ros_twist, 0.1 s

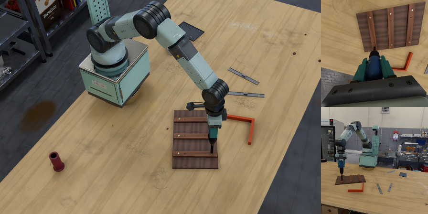R 546 -129 184, 0 0 -100, -50 86 0, 36. Camera 917 -1001 1465, -37 53 -77, 86 51 -6

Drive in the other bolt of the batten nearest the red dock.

twist: {linear: {x: 0.000, y: 0.000, z: 0.000}, angular: {x: 0.00, y: 0.00, z: 0.00}}
gripper: {position: 0.026}
